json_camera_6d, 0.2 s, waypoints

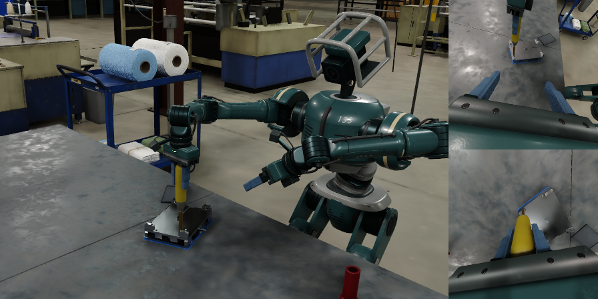R -132 99 1442, -3 94 35, -72 -26 64, 34. L 98 85 1290, -59 39 71, 69 -23 69, 90. Base. Camera 816, 3 -94 -34
{"right": {"position": [-0.132, 0.099, 1.442], "rotation": [-0.691, 0.228, -0.686, -0.722, -0.261, 0.640], "gripper": 0.034}, "left": {"position": [0.098, 0.085, 1.290], "rotation": [-0.431, -0.892, 0.134, 0.685, -0.227, 0.692], "gripper": 0.090}, "base": [0.000, 0.000, 0.000]}

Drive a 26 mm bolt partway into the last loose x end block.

{"right": {"position": [-0.132, 0.105, 1.443], "rotation": [-0.690, 0.230, -0.687, -0.723, -0.260, 0.640], "gripper": 0.000}, "left": {"position": [0.097, 0.086, 1.291], "rotation": [-0.435, -0.891, 0.134, 0.684, -0.230, 0.692], "gripper": 0.090}, "base": [0.000, 0.000, 0.000]}
